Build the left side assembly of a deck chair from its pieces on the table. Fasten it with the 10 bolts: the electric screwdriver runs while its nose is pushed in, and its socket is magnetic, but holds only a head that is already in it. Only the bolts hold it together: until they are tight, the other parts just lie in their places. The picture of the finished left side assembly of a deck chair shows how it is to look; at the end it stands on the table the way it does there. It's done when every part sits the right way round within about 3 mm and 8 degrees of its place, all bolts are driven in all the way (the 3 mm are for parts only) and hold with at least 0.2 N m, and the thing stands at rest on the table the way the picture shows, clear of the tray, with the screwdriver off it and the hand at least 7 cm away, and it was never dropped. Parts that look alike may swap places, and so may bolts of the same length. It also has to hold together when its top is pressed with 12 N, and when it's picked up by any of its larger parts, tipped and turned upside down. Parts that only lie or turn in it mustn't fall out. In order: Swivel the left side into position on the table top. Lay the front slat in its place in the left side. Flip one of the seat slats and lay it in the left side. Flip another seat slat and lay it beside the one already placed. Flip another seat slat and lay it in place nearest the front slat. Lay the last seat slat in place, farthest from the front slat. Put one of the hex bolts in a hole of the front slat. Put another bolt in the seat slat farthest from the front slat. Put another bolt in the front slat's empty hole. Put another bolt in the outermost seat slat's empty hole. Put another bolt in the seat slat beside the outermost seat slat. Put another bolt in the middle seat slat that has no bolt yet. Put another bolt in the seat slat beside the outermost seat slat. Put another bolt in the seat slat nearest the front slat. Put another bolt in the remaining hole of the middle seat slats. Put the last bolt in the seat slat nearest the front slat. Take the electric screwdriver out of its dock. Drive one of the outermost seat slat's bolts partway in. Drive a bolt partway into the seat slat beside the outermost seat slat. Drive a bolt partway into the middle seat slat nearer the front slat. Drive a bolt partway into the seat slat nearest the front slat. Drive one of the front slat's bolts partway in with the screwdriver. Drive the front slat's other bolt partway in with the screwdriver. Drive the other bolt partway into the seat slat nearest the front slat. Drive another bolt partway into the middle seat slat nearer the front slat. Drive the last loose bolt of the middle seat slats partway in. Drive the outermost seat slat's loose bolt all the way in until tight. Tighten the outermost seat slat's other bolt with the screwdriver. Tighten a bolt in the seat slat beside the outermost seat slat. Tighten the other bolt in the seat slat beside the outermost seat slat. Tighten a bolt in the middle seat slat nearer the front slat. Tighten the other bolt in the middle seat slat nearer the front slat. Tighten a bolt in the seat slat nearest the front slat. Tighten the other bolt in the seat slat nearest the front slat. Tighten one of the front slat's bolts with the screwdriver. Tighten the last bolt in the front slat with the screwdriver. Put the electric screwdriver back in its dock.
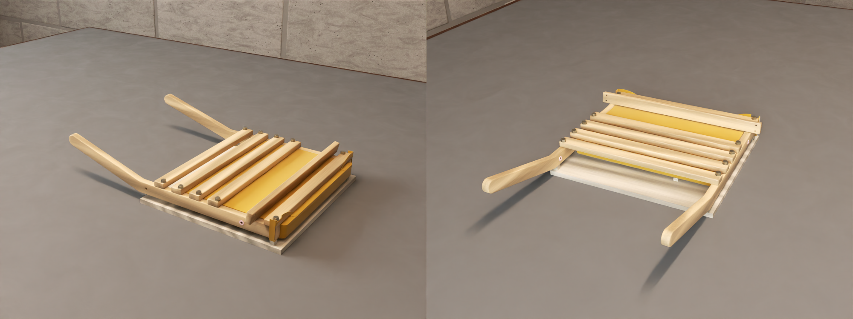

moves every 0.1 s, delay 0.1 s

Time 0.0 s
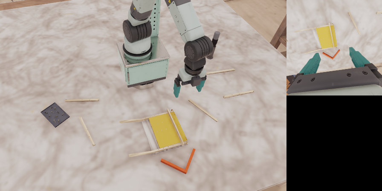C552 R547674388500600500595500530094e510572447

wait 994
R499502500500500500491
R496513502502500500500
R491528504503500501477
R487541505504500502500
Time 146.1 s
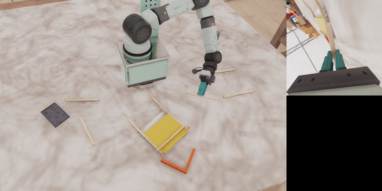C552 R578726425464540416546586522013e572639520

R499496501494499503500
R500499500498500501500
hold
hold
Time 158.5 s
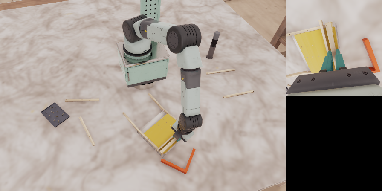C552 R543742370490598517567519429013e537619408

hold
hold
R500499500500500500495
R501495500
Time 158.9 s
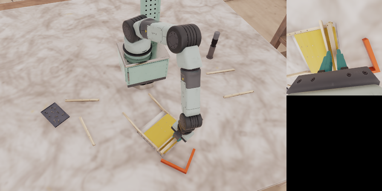C552 R543742370490598517567519429016e537619408

R502491502500500500505
R505489504
R507489506
R505493505
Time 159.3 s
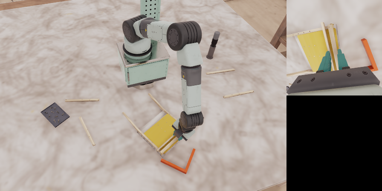C552 R544739370490598517567519429024e537617409

hold
hold
hold
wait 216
R496496500500499500505
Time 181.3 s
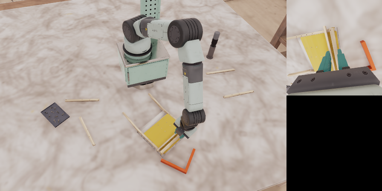C552 R545737372490598517567519429024e538615411

R488489500501497499500
R476487501502493499500
R461492504503487499500
R451496505503483498504
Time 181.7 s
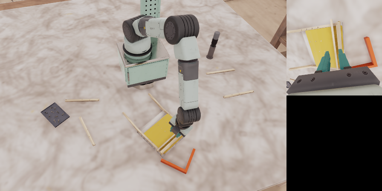C552 R538733372490598518573520435029e534612410

R448497505504482498500
R448496504504483498503
R447497504504483498500
R445498504505483498504
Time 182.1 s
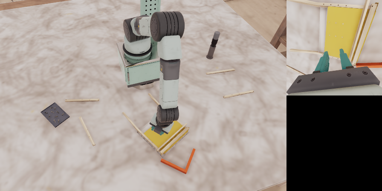C552 R514731374488597520589520458036e520606407

R447498503504483497500
R448499502504483497504
R449500503504483498500
R449500503505483498503
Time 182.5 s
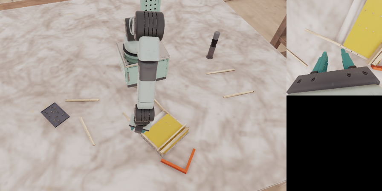C552 R491731375486596523597518484044e504604404

R448498503505483497500
R447497503504484497504
R446497503504483497500
R449497504505483497503
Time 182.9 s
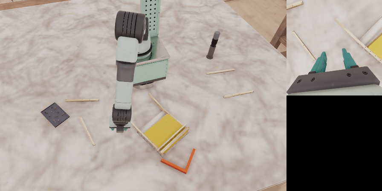C552 R465730377484595526598512514051e485605403

R447497505505483497500
R447498504505483497504
R446498503505483497500
R450498503504484496500
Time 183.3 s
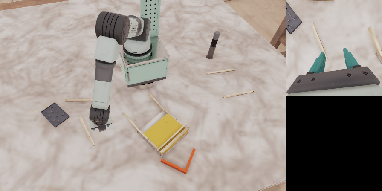C552 R444729378482594529593506537058e474606404

R457498504504487497500
R470498502503491498500
R486499501
R496500500500499500505
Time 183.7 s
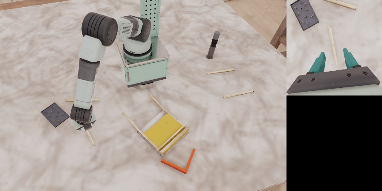C552 R428728379482593531585499552058e462609406

hold
R500500500500500501497
hold
hold
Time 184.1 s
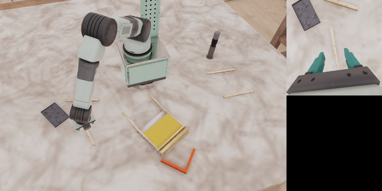C552 R427728379481593531585500553061e462609406

hold
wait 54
R501500499500500499495
R503506494496500497500
R506515487492500495495
